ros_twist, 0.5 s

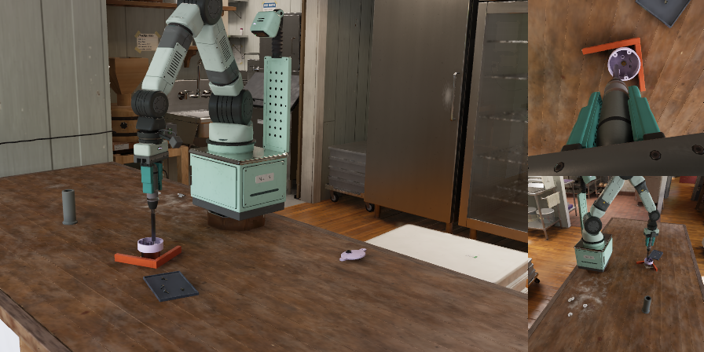R 387 110 203, 0 1 -100, 90 43 1, 31. Camera 1214 1442 597, -66 -71 -23, -74 68 1

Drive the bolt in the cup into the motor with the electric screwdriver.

twist: {linear: {x: -0.003, y: -0.001, z: -0.005}, angular: {x: 0.01, y: -0.01, z: 0.00}}
gripper: {position: 0.000}
